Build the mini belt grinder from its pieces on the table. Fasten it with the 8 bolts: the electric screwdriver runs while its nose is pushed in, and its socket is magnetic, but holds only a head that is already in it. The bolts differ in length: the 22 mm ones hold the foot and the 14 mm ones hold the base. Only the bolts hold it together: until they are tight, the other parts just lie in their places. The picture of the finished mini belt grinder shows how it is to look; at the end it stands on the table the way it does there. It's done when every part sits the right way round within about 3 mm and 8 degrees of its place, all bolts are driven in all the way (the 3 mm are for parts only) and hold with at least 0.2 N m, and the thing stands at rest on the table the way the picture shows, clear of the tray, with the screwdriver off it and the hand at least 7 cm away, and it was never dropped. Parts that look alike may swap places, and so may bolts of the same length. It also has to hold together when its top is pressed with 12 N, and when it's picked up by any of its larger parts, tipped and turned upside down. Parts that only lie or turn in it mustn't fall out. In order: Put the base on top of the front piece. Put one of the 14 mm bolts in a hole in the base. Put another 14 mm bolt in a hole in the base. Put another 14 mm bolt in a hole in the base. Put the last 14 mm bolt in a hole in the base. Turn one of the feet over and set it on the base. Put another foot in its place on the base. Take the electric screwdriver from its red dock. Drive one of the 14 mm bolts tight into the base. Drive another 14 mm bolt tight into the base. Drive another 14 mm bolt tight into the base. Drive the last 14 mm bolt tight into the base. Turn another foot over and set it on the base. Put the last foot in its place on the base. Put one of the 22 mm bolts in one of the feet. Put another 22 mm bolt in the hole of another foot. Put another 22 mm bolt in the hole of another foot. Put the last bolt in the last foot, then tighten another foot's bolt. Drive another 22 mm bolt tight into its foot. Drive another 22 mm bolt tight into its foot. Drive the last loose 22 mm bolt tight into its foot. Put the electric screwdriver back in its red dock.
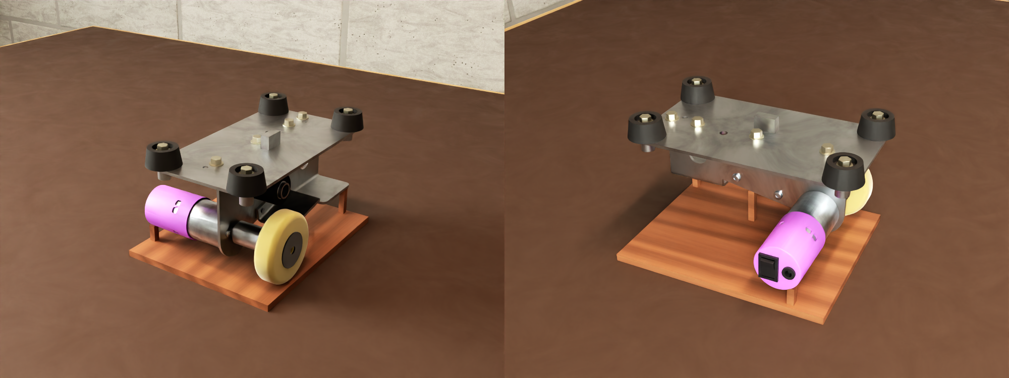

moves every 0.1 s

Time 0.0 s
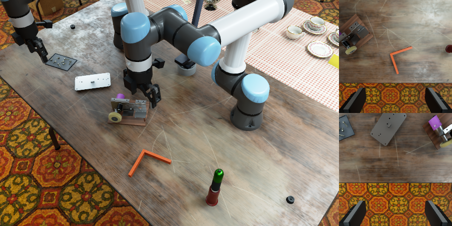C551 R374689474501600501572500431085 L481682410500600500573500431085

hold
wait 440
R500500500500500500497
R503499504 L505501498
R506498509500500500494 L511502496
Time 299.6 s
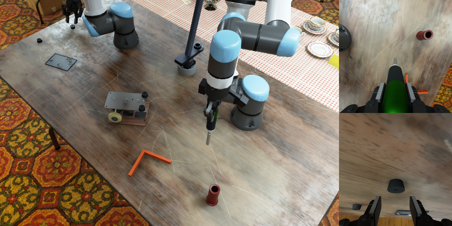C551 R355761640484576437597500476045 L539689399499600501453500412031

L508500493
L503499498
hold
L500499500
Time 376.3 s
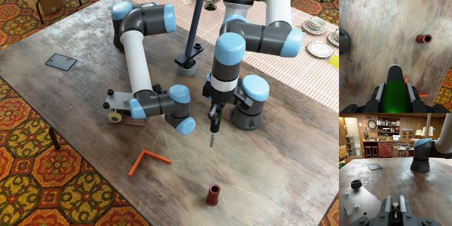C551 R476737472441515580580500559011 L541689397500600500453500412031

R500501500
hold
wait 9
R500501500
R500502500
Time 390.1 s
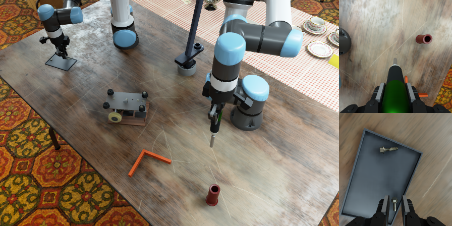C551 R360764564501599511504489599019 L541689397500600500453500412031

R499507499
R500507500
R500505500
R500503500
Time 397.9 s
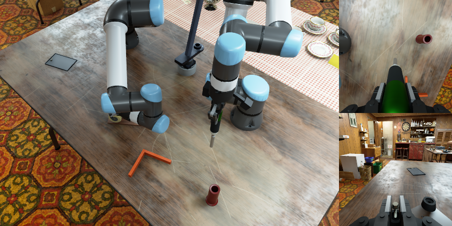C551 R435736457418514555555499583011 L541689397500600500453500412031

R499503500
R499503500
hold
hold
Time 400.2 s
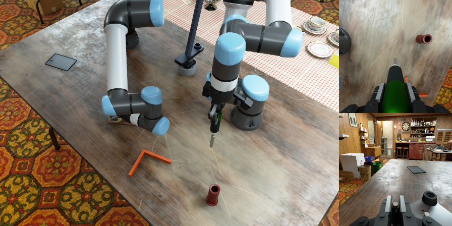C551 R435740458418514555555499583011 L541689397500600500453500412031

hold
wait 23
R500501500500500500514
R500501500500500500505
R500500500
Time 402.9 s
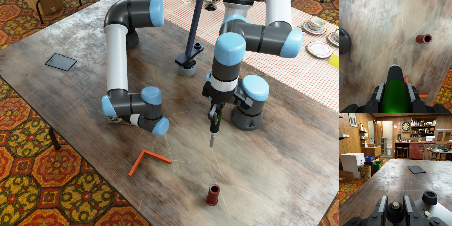C551 R435740458418514555555499583015 L541689397500600500453500412031

R500496500
R500490500
R497484503
R491480509499500500500
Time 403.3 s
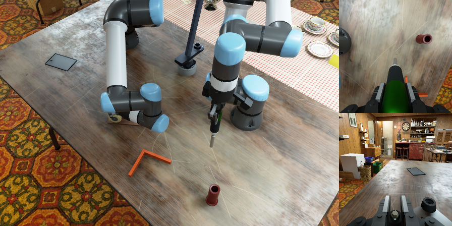C551 R434735459418514555555499583016 L541689397500600500453500412031

R482480519494501501500
R473483528488502503500
R468488532481504505500
R468492532474506506500
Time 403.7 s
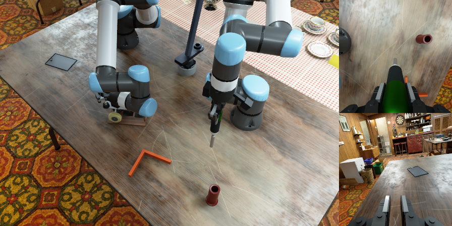C551 R422729471419521555558521579016 L541689397500600501453500412031

R471495530470507506500
R474497527468508506500
R477499524469509506500
R478499523469511506500
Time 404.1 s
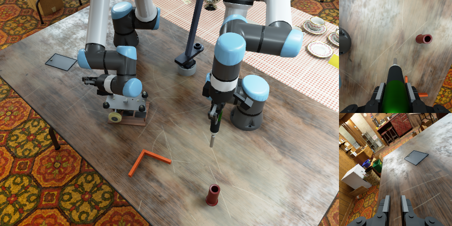C551 R410728483423537552562559551016 L541689397500600501453500412031

R479499523470512505500
R479499523470513505500
R480500522471514505500
R480501522471515505500
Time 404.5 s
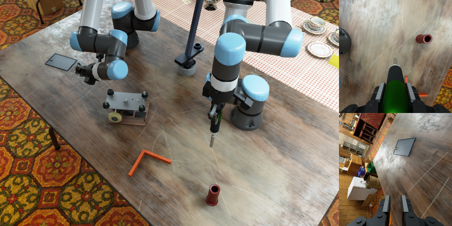C551 R401729493430553548562578505016 L541689397500600501453500412031

R479501522472516504500
R479501522473517504500
R478502523473519504500
R479503523474520503500
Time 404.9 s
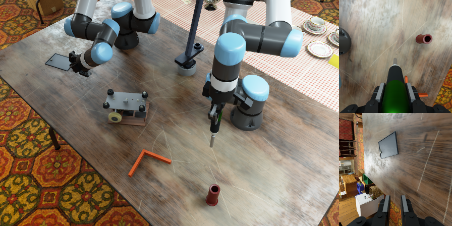C551 R391730503438566542551575457016 L541689397500600501453500412031

R478503523475521503500
R478503523476522502500
R479504522477522502500
R479504522477523502500
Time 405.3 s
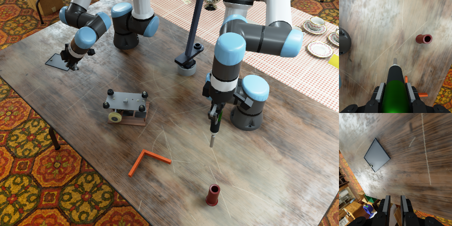C551 R382732514448578535526553419016 L541689397500600501453500412031

R479504523478524501500
R479504523480525500500
R479505523481525499500
R478506523481526499500
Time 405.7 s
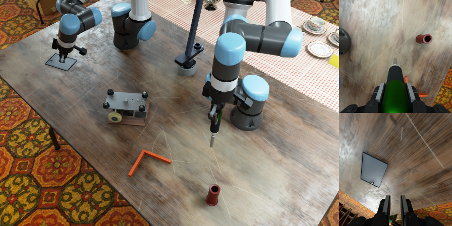C551 R373734524460588526490524404016 L541689397500600501453500412031

R478506523482528499500
R480507522483528498500
R480507522484528497500
R479508523485529497500
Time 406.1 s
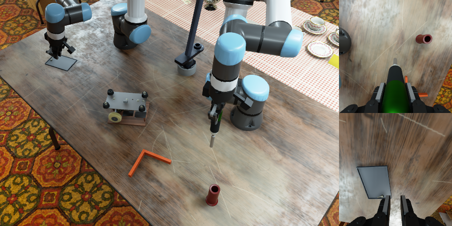C551 R363737534473595518449502414016 L541689397500600500453500412031

R479508522487529496500
R479510522488529495500
R479511523488530494500
R479513523489530494500
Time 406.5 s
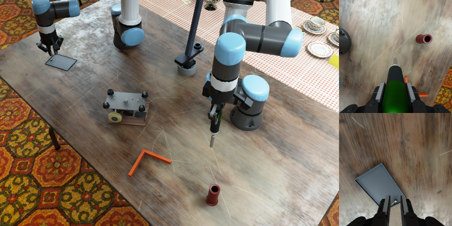C551 R354742544487599508416494446016 L541689397500600500453500412031

R477517525491530494500
R473521528492529493500
R474525527494524494500
R477530524496517495500
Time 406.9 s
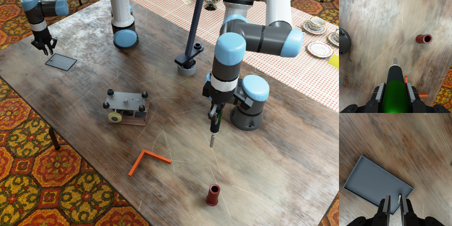C551 R344752556499600500401499484016 L541689397500600500453500412031

R484530517498510497500
R491526510499505499500
R497519504
R500513501
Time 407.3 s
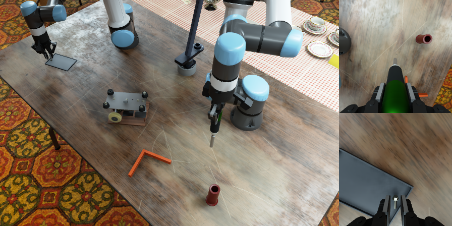C551 R340762560501600499400501491016 L541689397500600500453500412031

R500507500
R500503500
hold
hold
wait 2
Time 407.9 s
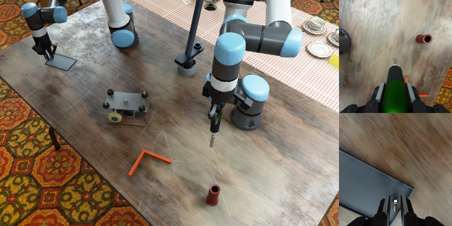C551 R340763560501600499400501491016 L541689397500600500453500412031

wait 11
R500501500
R500504499
R500507499
R500507500
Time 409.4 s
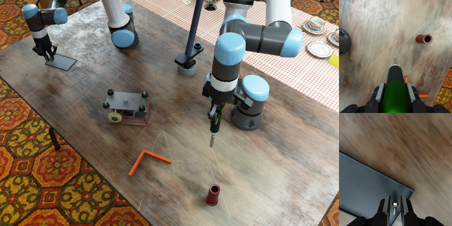C551 R340765559501600499400501491016 L541689397500600500453500412031

R500506500
R500505500
R500503500
hold
R501503500500500500484
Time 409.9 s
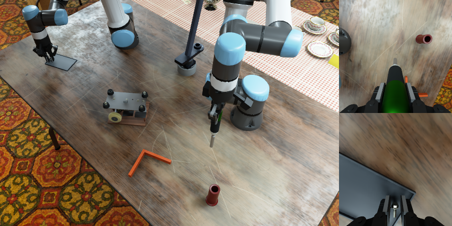C551 R340766559500600499400500491016 L541689397500600500453500412031

hold
hold
hold
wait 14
R501502500
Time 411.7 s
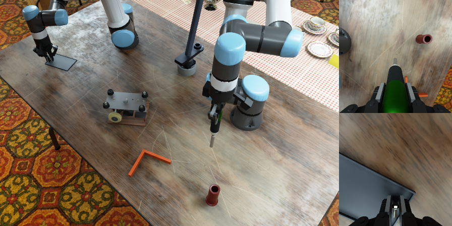C551 R340766559500600499400500491011 L541689397500600500453500412031

R501498500
R501491500
R502480498
R506470495500499499500
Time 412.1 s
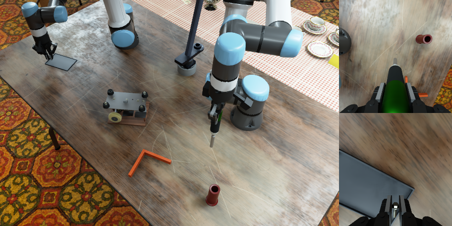C551 R341760559500600499400500491011 L541689397500600500453500412031

R513464489499497496500
R521462482498495493500
R528464475496491490500
R532468472495488487500
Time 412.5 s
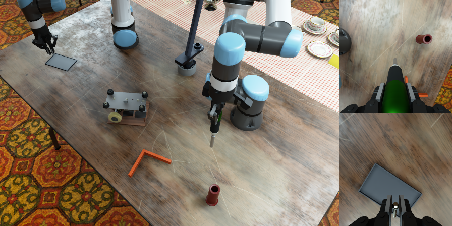C551 R351745550511599495402510480011 L541689397500600500453500412031

R535473470493486484500
R537476469490485482500
R538478468489484481500
R540479466488484481500
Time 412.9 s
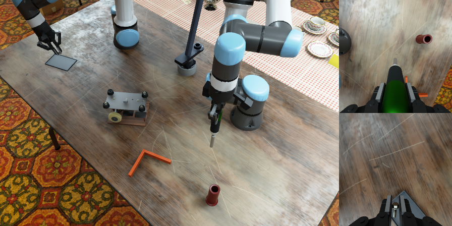C551 R367734536536592487415528456011 L541689397500600500453500412031

R540481466486485481500
R539483467485486481500
R541485466483486481500
R541487466482486482500
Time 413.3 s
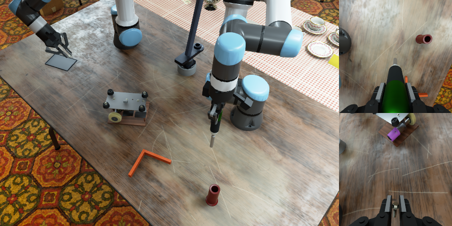C551 R385727521562575479435534432011 L541689397500600500453500412031

R541489466481487482500
R540491467480488482500
R540493466479489482500
R541495466478491482500
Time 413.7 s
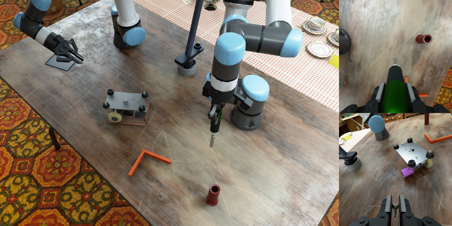C551 R402723506582550473457524413011 L541689397500600500453500412031

R541497466477492482500
R540499465477494483500
R540503465479496485500
R540507465482497488500
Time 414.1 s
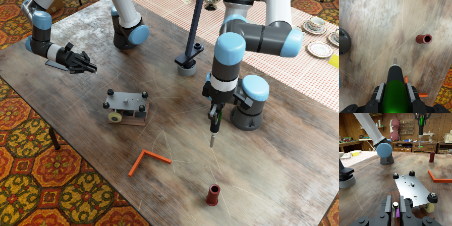C551 R420723491593521469468503405011 L541689397500600500453500412031

R536511468488499492500
R533515471493500495500
R523518479496501497500
R512519488
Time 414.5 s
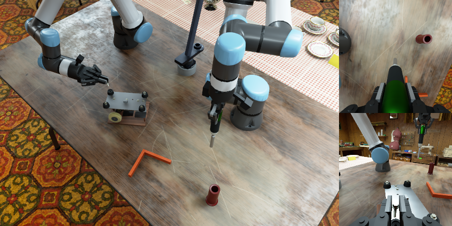C551 R432729480594512469469496405011 L541689397500600500453500412031

R505516495
R502512498
R500507500
R500503500
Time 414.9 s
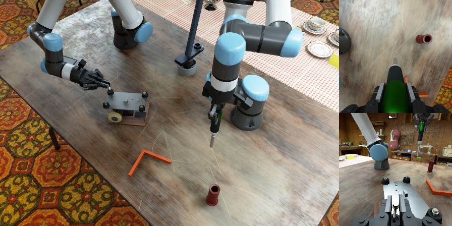C551 R433734479594512468468496405011 L541689397500600500453500412031

hold
hold
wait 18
R500503500499500501500
R500506501499500503500
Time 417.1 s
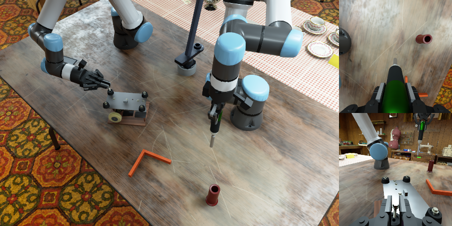C551 R433735479594513468468495405011 L541689397500600500453500412031

R500506501
R500504500
R500503500
R500502500
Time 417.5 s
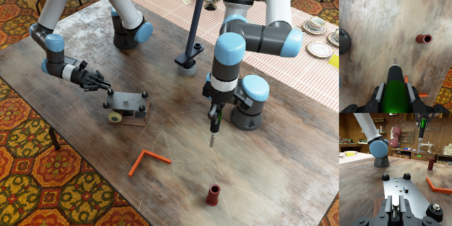C551 R433736479594514468468494405011 L541689397500600500453500412031

hold
hold
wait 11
R500501500
R500503500
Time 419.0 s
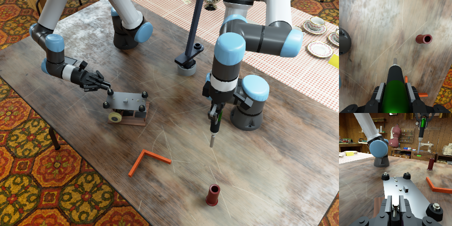C551 R433737479594514468468494405011 L541689397500600500453500412031

R500504500
R500504500
R500503500
R501502500
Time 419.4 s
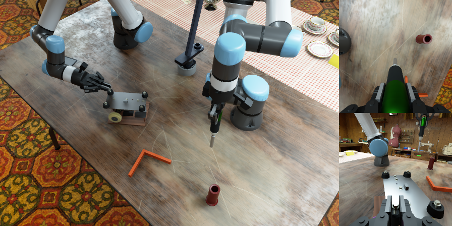C551 R433739479594514468468494405011 L541689397500600500453500412031

R500503500
R500503500
R500502500
hold
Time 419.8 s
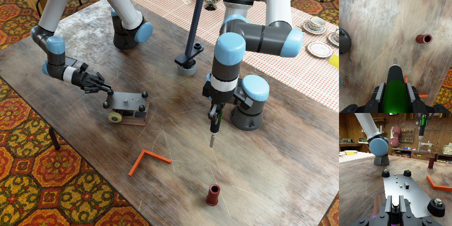C551 R433740479594514468468494405011 L541689397500600500453500412031

hold
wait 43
R500500500500500500514 L498499501
R500500500500500500508 L494498505
R500497500 L488496510
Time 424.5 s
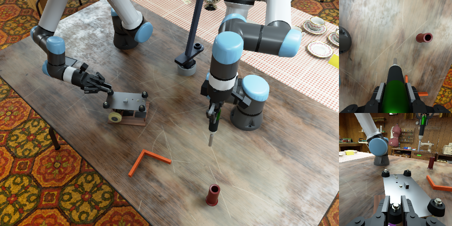C551 R433740479594514468468494405019 L539689399500600500453500412031

R500492500 L481494515
R498484501 L473493521
R494474504500500501500 L466492527
R486470509501500503500 L462492531
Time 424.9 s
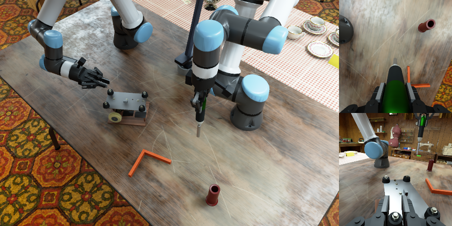C551 R431731481593516468468494405019 L526686409501600500453500412031

R475471517503500508500 L460492533
R467477523505500513500 L461494532
R461483526506500518500 L460494531
R458489529507499521500 L458495532
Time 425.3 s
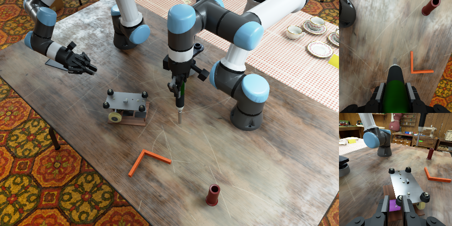C551 R416722491587538469469494405019 L509683423501600500453500412031

R457494530508499523500 L458495532
R456497530508500524500 L459497531
R456499531508500524500 L459498531
R455501531508499524500 L459500532
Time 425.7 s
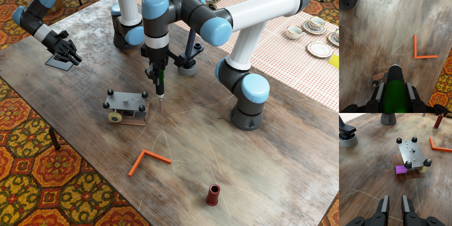C551 R397721505569568476471495404019 L491682438501600500453500412031

R455503530509499525500 L459503533
R455503530509500525500 L461507531
R455503530509500525500 L465512528
R455504530509500524500 L472515523
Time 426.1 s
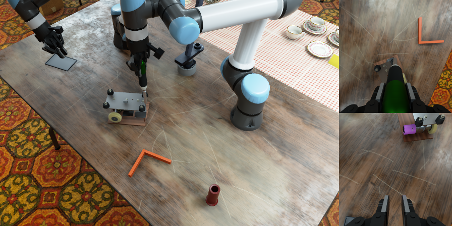C551 R377722519540591486472498404019 L475687451501600500453500412031

R454505530508500525500 L482517515
R455507530508499524500 L491516507
R456507530508499522500 L496512502
R458507528506500517500 L499507500
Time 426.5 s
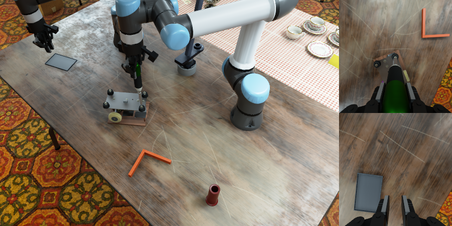C551 R358725532510599497473499404019 L471693454500600500453500412031

R464506525504500512500
R472505520503500507500
R481504513502500504500
R489503507
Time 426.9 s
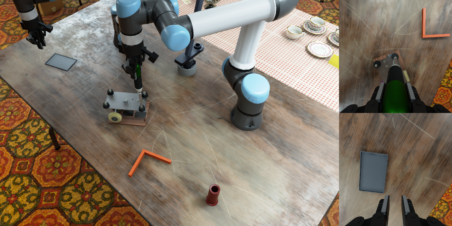C551 R347726540501600500473500404019 L471693454500600500453500412031

R495502503
hold
hold
hold
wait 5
